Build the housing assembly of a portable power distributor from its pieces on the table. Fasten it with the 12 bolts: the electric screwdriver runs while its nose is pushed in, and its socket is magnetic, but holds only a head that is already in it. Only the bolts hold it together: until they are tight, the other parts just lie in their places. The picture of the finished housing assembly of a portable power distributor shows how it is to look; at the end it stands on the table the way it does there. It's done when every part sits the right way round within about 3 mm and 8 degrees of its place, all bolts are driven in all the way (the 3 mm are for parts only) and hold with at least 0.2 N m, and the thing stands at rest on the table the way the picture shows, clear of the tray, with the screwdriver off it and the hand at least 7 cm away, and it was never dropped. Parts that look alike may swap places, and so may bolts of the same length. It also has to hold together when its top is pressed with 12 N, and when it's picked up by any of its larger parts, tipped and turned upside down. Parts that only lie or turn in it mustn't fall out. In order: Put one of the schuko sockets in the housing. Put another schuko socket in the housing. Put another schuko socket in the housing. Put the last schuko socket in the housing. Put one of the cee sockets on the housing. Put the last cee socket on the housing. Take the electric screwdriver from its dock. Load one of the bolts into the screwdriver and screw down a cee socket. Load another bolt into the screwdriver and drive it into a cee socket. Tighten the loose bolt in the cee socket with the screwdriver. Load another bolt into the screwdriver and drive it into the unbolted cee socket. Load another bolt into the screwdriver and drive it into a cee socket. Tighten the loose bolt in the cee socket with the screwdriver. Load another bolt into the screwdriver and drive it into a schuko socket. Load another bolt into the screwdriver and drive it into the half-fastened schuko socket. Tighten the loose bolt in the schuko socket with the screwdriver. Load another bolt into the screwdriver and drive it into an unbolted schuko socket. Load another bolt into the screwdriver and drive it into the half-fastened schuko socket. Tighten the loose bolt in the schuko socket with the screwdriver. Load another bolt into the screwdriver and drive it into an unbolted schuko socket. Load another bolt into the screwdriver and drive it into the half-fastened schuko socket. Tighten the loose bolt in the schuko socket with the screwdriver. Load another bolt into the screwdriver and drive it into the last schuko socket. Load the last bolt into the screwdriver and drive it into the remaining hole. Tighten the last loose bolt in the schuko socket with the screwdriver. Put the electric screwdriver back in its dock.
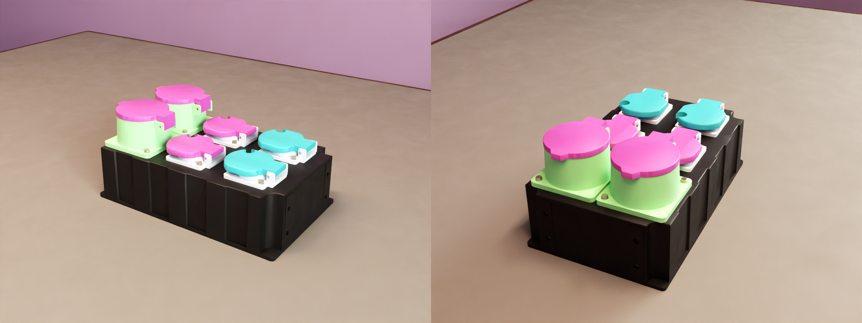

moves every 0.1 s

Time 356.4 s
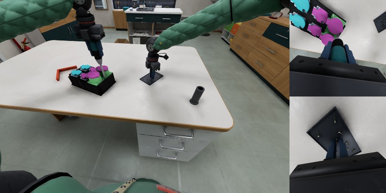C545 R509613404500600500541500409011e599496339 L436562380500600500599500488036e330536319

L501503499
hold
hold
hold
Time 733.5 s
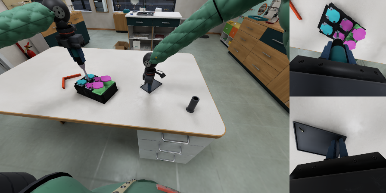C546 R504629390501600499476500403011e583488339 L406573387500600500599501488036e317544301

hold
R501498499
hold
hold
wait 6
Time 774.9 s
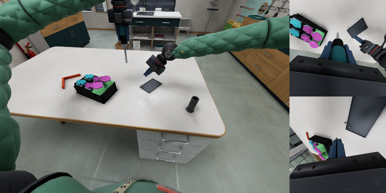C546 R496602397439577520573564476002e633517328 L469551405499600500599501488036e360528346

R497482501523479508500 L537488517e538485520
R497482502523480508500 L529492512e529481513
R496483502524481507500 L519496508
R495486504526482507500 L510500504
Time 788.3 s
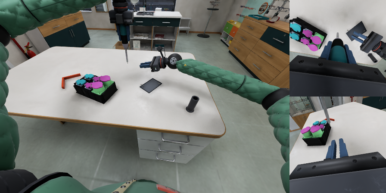C546 R489594409409532528527493596011e642586322 L465554409500600501599501488036e361525346

R525525498499496470500 L449508491
R526527500498495468500 L448508490
R527526500498495468500 L449507490e468512475
R528525499498494468500 L449507490
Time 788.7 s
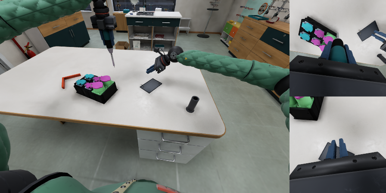C546 R501606409432570521515486598011e644567325 L443559405500600500599500488036e344530334

R527524497497493469500e482466517 L450506490
R528524497496492469500 L449506491
R529523497495492469500 L449506491
R528526497494492470500 L449508490
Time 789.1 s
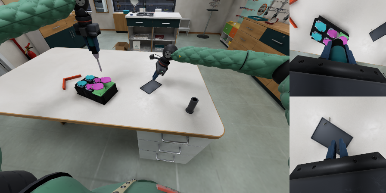C545 R512618409462592511500488599011e637555332 L423565402500600500599500488036e330536321

R523523498494492472500 L451505491
R517522497494493476500 L457507491
R511520498495494481500e468491519 L462509492
R506516498497496489500 L474511494e491510486
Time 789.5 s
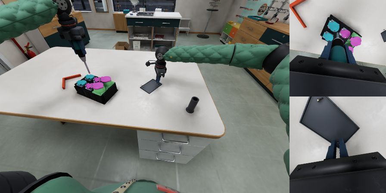C546 R520627408497600501486499599011e627546339 L403568399500600500599500488036e321540308

R502510499499498495500 L485512496
L495508498
R501502498500500499500 L499508498
L501502499
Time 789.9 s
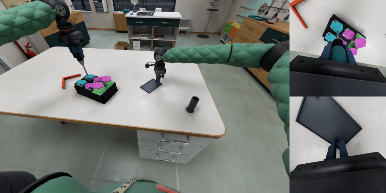C546 R520629408500600500485500599011e624546340 L400573398499600500599501488036e319542304

hold
R500498499
hold
hold
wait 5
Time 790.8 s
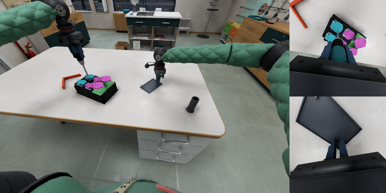C546 R520629408500600500485500599011e624546340 L400574398499600500599501488036e319542304

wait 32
L501500499
L501505499
L501507499
L501507499
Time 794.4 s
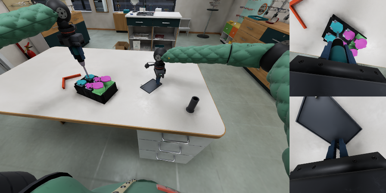C546 R520629408500600500485500599011e624546340 L400576399499600500599501488036e319543304

L501505499
L500502499
L500500499
L501499499
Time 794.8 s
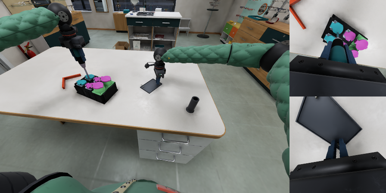C546 R520629408500600500485500599011e624546340 L400579399500600500599500488036e319544304

hold
hold
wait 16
L501498498
L501499498
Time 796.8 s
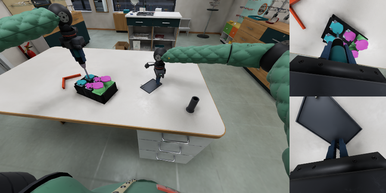C546 R520629408500600500485500599011e624546340 L400579398499600500599501488036e319544304

L501500499
L501502499
L501503499
L501503499
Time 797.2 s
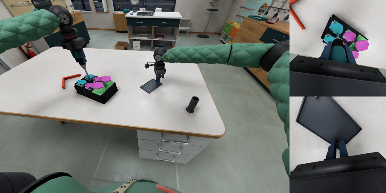C546 R520629408500600500485500599011e624546340 L400581399499600501599501488036e318545304

L501504499
hold
hold
L500502499
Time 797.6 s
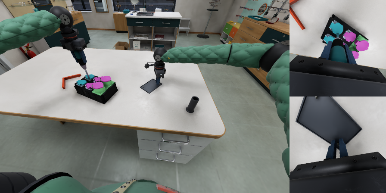C545 R520630408500600500485500599011e624546341 L400581399499600500599501488036e318545304

hold
hold
L501501498
hold
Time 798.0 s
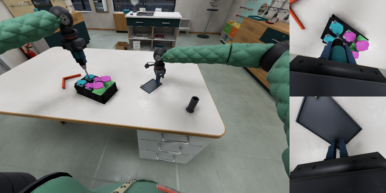C545 R520630408500600500485500599011e624546341 L400581399500600500599500488036e318545304

hold
L501501499
hold
hold
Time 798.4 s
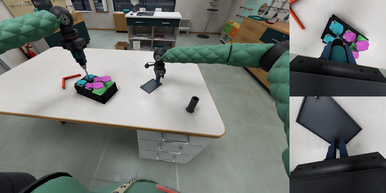C545 R520629408500600500485500599011e624546341 L400581399499600500599501488036e319545304

L501500499
L501499499
L501498499
hold
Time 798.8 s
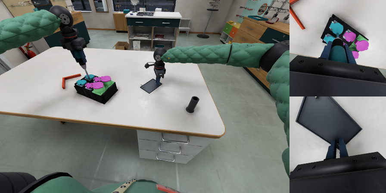C545 R520629408500600500485500599011e624546340 L400581399499600500599501488036e319545304

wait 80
R501500499
R502501499
R502503498
R501503498
